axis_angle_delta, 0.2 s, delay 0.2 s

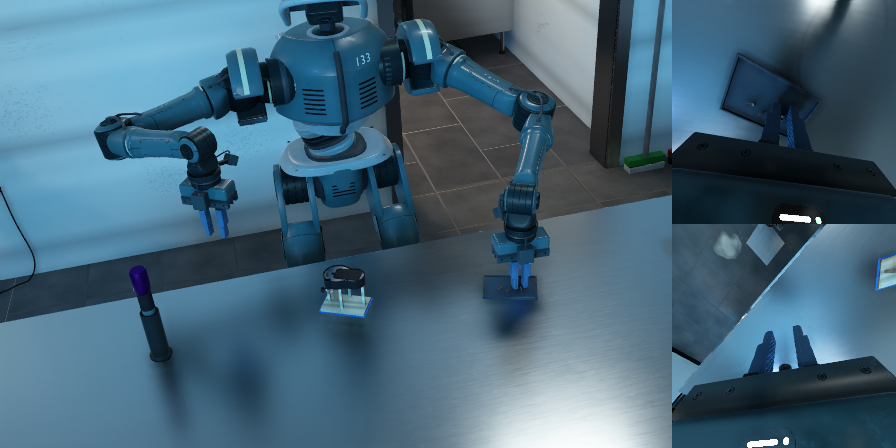R 372 -337 172, 0 0 -100, 52 85 0, 26. L 556 281 18, 0 0 -100, 7 100 0, 11. Base. Camera 1921 -257 1130, -84 10 -54, 18 98 -10

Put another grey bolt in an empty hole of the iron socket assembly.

right rotation: 0.47 0.35 -0.81 0.1
left position: 0.0 0.0 -0.4; gripper: 1.0
base: 0.0 0.0 0.0
